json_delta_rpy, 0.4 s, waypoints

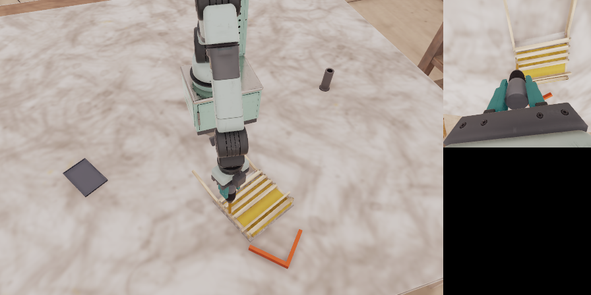R 433 -107 190, -2 2 -100, -39 92 2, 36. Camera 901 -280 1010, -59 19 -78, 30 95 0

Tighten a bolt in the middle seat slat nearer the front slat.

{"arm": {"position": {"x": -1.7, "y": 1.8, "z": 4.8}, "rotation": {"roll": -0.9, "pitch": -0.4, "yaw": -0.1}, "grip": 0.00}}
